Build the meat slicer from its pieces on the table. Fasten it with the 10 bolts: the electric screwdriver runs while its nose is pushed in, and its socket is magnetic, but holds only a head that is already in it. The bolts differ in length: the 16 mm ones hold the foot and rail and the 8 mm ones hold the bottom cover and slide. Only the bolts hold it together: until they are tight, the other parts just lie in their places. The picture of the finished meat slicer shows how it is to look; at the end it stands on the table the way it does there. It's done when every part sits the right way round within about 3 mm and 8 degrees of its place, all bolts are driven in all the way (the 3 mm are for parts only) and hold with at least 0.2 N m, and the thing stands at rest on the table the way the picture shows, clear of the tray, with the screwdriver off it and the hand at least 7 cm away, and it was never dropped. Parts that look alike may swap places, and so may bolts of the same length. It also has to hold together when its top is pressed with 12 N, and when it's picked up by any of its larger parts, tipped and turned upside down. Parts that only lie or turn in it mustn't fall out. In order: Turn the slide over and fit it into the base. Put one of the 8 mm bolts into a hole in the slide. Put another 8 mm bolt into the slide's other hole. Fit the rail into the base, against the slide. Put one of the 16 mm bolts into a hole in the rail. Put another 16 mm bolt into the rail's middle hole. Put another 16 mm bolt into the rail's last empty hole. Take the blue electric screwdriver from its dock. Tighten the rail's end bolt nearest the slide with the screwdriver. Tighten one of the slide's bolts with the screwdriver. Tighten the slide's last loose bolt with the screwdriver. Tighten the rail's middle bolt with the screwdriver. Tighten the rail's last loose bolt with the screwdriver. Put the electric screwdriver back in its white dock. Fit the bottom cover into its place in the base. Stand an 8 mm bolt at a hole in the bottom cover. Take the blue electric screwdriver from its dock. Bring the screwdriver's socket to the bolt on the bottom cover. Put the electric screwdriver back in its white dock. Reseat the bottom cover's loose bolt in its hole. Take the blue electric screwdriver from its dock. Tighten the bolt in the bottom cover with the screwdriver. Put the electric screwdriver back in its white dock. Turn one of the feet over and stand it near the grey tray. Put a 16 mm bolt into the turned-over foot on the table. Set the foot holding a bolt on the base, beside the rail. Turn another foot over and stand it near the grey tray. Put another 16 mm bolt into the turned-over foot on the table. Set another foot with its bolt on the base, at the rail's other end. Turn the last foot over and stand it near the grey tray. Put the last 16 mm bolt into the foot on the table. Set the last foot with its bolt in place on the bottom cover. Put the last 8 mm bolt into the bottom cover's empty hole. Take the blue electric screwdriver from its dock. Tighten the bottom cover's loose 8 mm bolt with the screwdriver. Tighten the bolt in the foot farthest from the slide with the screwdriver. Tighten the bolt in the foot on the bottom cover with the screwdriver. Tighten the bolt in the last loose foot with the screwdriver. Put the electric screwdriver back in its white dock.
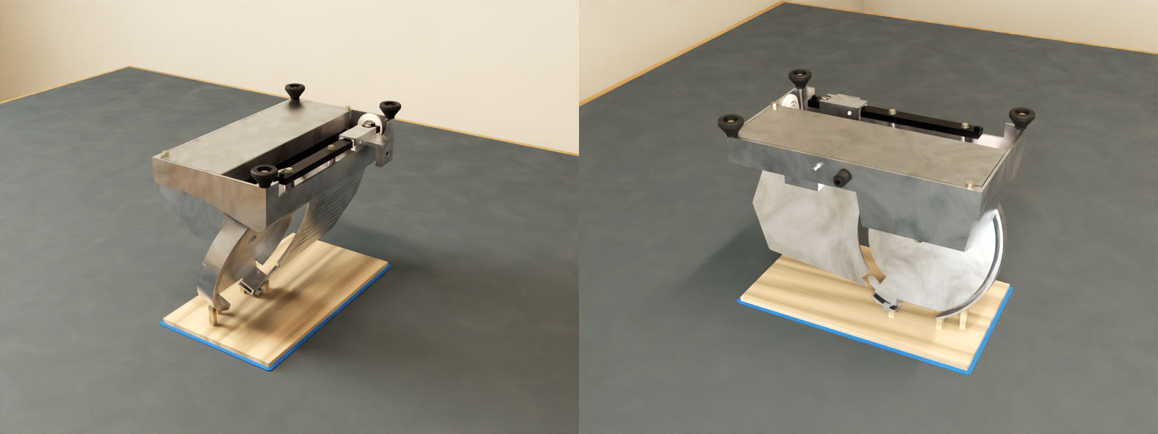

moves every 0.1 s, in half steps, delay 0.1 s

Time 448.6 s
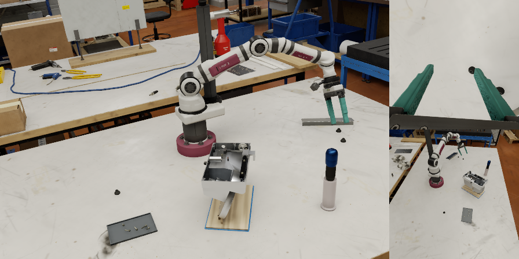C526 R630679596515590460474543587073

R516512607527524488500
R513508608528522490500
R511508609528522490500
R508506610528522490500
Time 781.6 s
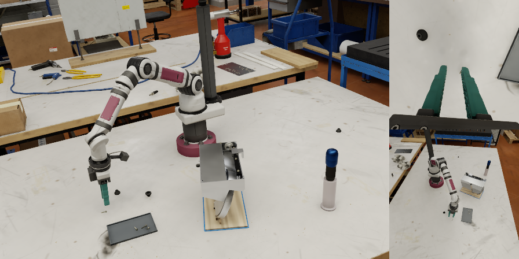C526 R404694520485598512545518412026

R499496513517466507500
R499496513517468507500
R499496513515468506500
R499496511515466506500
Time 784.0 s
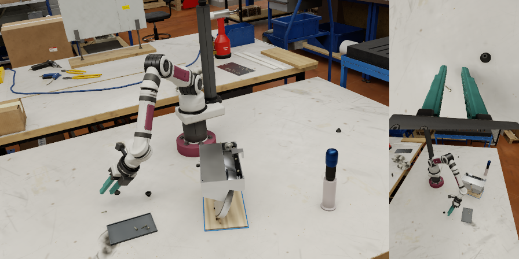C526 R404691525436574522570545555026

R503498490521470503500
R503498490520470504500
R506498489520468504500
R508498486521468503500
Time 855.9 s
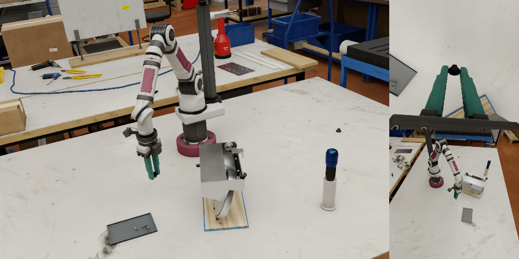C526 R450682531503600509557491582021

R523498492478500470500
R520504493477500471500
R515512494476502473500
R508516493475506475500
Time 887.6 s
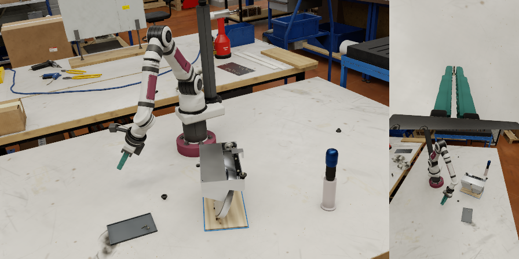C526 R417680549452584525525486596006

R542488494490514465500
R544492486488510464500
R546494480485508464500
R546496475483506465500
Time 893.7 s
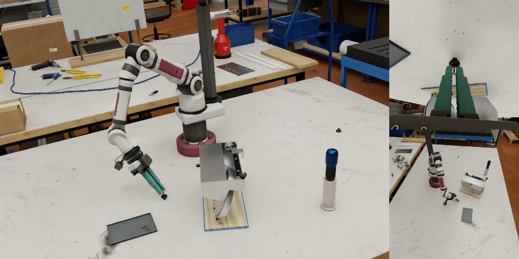C526 R455695526552582477539501592006

R500508500
R500506500
R500504500
R500504500
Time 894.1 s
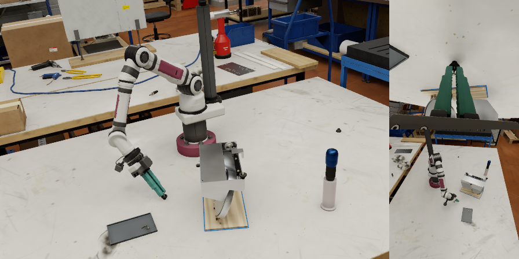C526 R455697526552582477539501592006

hold
hold
hold
hold
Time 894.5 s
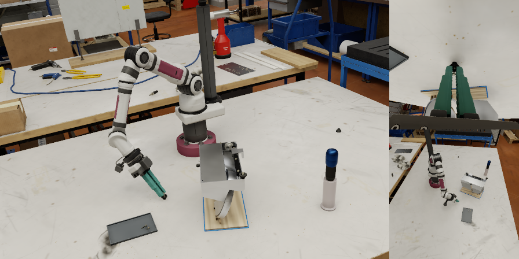C526 R455697526552582477539501592006

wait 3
R500502500500500500514
R500502500500500500513
hold
hold
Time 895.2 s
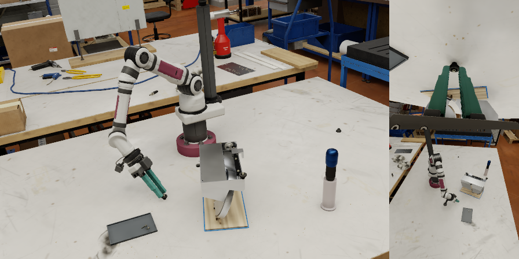C526 R455698526552582477539501592019

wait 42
R500498500
hold
R500494500
R497488501
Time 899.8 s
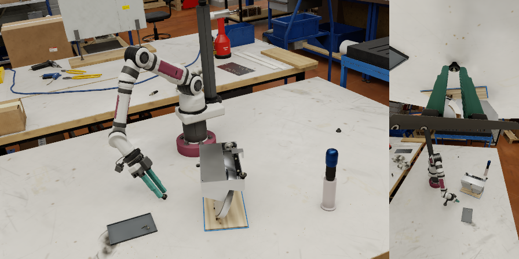C526 R455697526552582477539501592019

R496480503
R495472504
R496470507505500503500
R498472508510498508500
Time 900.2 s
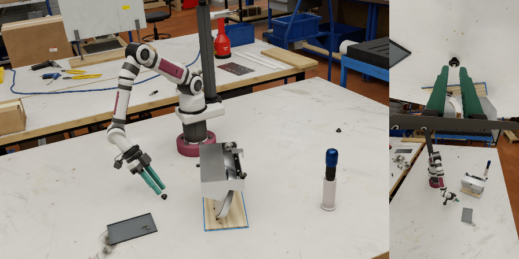C526 R454693526552582477539501592019

R501480510514496512500
R506488510517496519500
R507492508517498523513
R505492503517498528500
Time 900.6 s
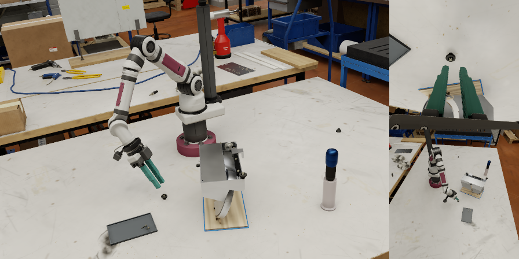C526 R455689529542590487537496593019

R503492499513498530500
R502492492509500530500
R500498488505500528500
R500508488503500524500
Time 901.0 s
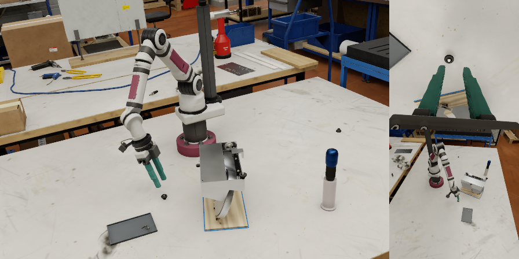C526 R455688528521598495538497592032

R501518489500500516500
R502528492
R502530496498500504500
R501522498
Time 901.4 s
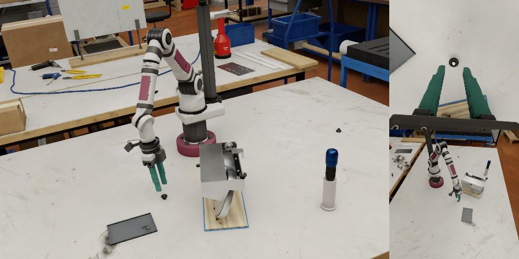C526 R455692526511599496538500593032

R500514500
hold
hold
hold
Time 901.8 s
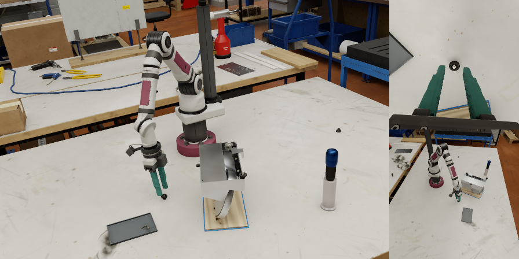C526 R455695526510599495538501592032

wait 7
R500502500
R500504500
R500510500
R502516501
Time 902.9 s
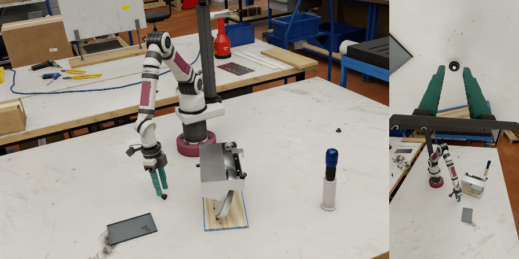C526 R455696526510599495538501593032

R502518501
R503520499
R503520499
R502516501
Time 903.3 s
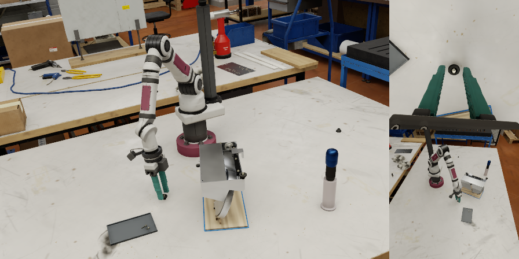C526 R456700526510599495538501593032

R500512500
hold
R501502498
hold
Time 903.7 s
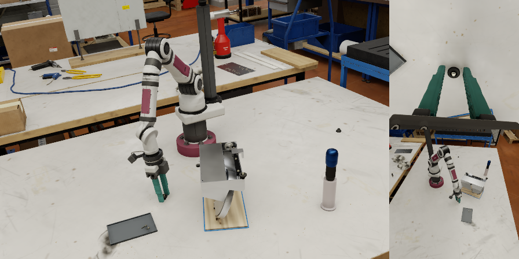C526 R456702526510599495538501592032

R500500500500500500468
hold
hold
hold
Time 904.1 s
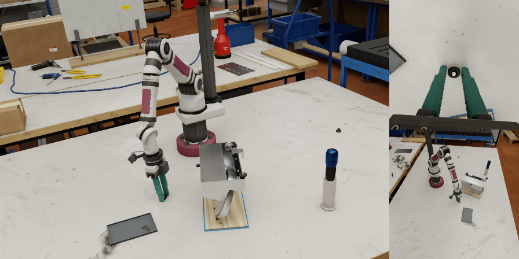C526 R456702526510599495538501592021

hold
hold
hold
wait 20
R500498500
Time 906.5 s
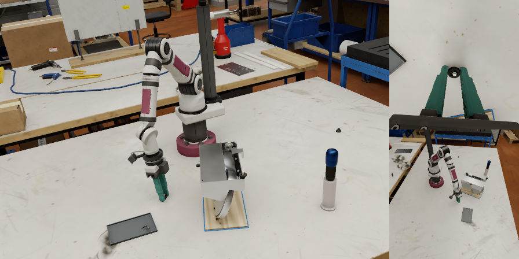C526 R456702526510599495538501592021

R500492500
R502482501
R504470502
R508452502497500501500
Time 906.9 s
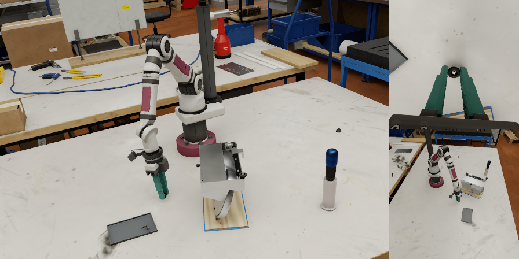C526 R456699526510599495538501592021

R516436504497500501500
R524424502495498502500
R532418500492498502500
R538414498487498502500
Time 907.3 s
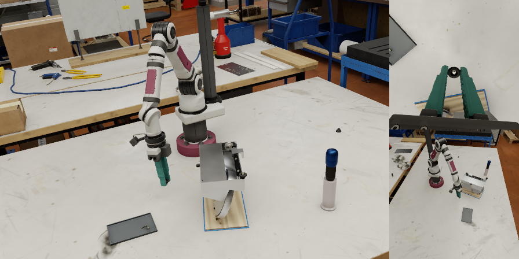C526 R461682526508599489537507592021

R541414495486496501500
R543414492486496501500
R546416487486496501500
R554420484487494499500
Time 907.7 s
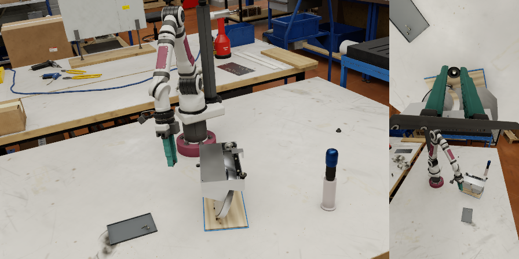C526 R470663525506597478535518592021

R562426484489494496500
R571438487494494494500
R580452492498494495500
R590470502506494494500
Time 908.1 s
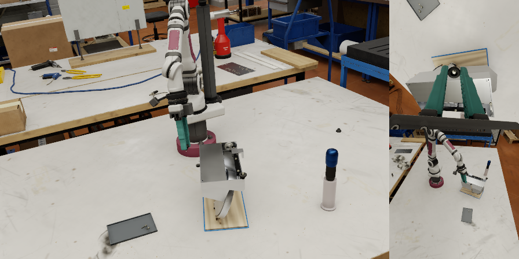C526 R485650522508596473531523592021

R596484512513492493500
R596498521519492495500
R593506531521494495500
R588506539520494497500
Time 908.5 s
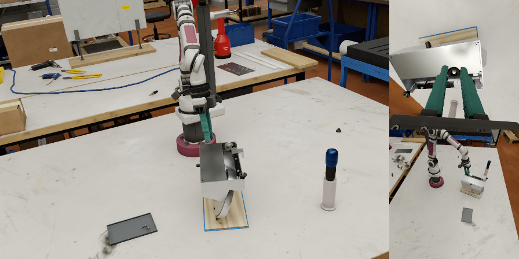C526 R505648527511598485527511595021

R582502545517494498500
R566504541514496499500
R551508535510498499500
R533514523506498497500
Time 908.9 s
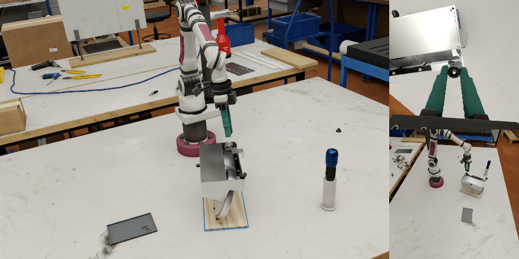C526 R518649535510599494525503597021

R518518512
R509518505503500499500
R504514502
hold
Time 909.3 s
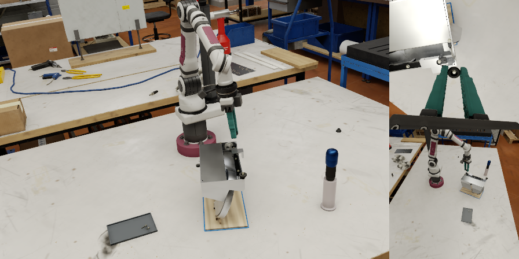C526 R522653537511599497524500597021

R500502500
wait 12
R500502500
R500504500
R500506500498500499500
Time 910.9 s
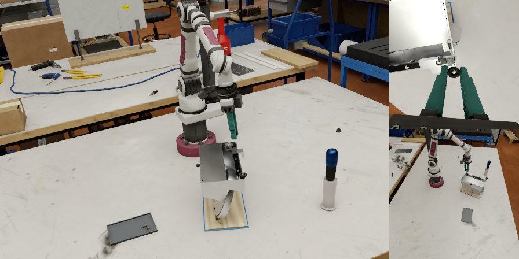C526 R522654537511599497524500597021

R500508500
R500508500
R500508500
R500508500
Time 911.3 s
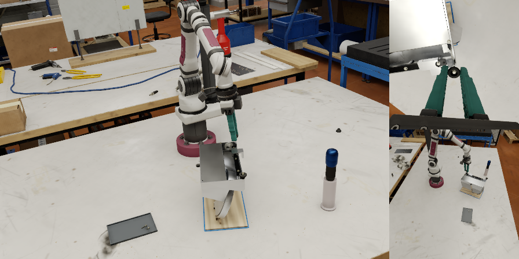C526 R522655537512599496524501597021

R500508500
R500506500
R500506500
R500506500
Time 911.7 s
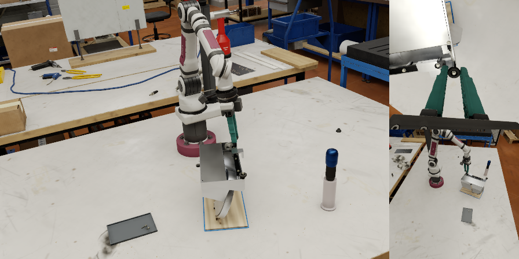C526 R522657537512599496524501597021

R500506500
hold
hold
hold
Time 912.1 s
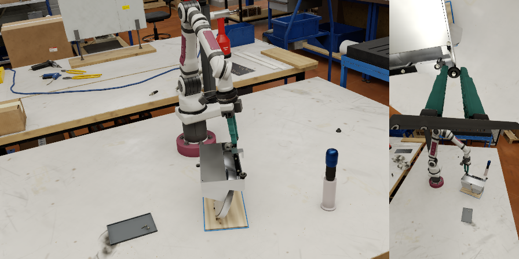C526 R522657537512599496524501597021

hold
hold
hold
hold
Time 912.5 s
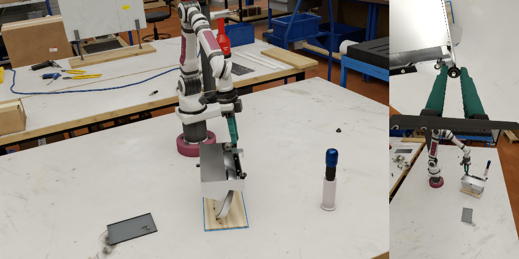C526 R522657537512599496524501597021

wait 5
R500504500501500498514
R500504500501500498508
hold
hold
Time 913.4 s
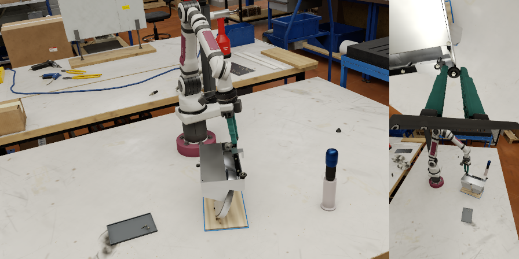C526 R522658537513599497524500597032

hold
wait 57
R500498500
R500496500
R499494502500500500509
